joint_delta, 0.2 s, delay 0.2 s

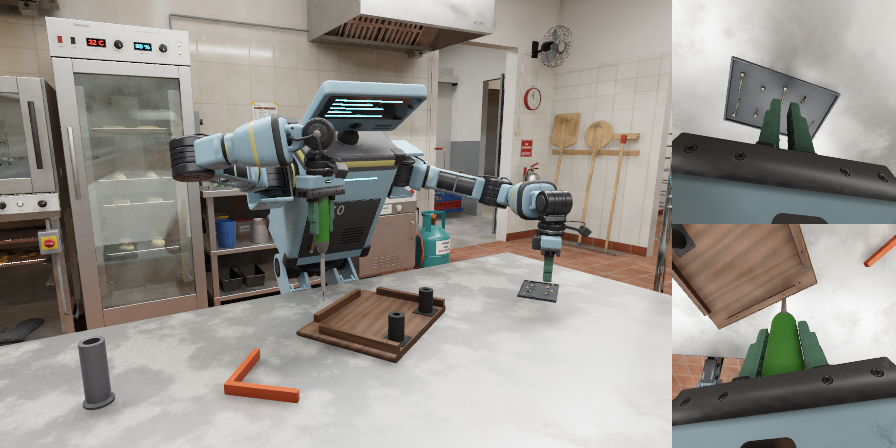R joints 139 53 -91 111 104 -98 40, 471 -259 234, 1 0 -100, 31 -95 0, 34. L joints 100 49 -67 77 75 -93 -117, 592 380 48, 0 0 -100, 62 -79 0, 10. Torso joints 352. Base. Camera 1323 -665 421, -87 45 -19, 46 89 -1

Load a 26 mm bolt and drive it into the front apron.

R495501499503495504501490 L500500500500500500500501 B500500500
